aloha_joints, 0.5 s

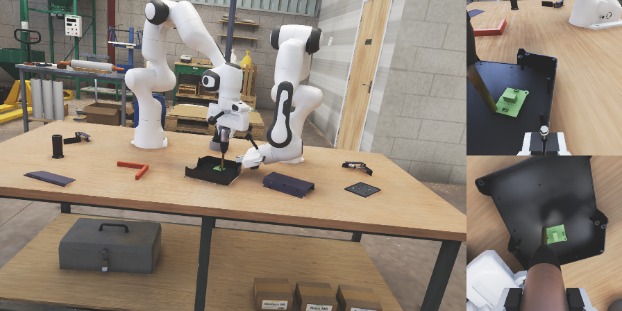R joints 39 7 12 135 -3 39 91, 380 32 180, 0 -1 -100, -61 -79 1, 37. L joints 23 24 -4 154 99 71 2, 320 102 56, -15 -93 -34, -99 17 0, 2. Camera 1781 46 527, -95 2 -30, -1 99 10
[0.399, 0.416, -0.070, 2.691, 1.730, 1.247, 0.037, 0.03, 0.681, 0.115, 0.205, 2.362, -0.048, 0.673, 1.582, 0.46]

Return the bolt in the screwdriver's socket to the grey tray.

[0.382, 0.393, -0.089, 2.707, 1.695, 1.249, 0.047, 0.00, 0.681, 0.115, 0.206, 2.363, -0.050, 0.672, 1.583, 0.34]
